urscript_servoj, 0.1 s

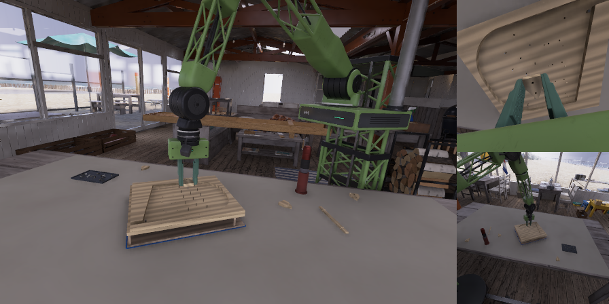R joints -17 58 102 0 19 -73, 835 233 98, 1 0 -100, 100 -1 1, 31. Torso joints 816. Base. Camera 955 864 379, -35 -90 -26, -94 35 5
servoj([-0.2894, 1.0179, 1.7887, 0.0021, 0.3327, -1.2689])
rq_move(179)
set_torso([0.816])
set_base([0.000, 0.000, 0.0000])

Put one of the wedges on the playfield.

servoj([-0.2826, 1.0168, 1.7832, 0.0010, 0.3392, -1.1977])
rq_move(252)
set_base([0.000, 0.000, -0.0003])
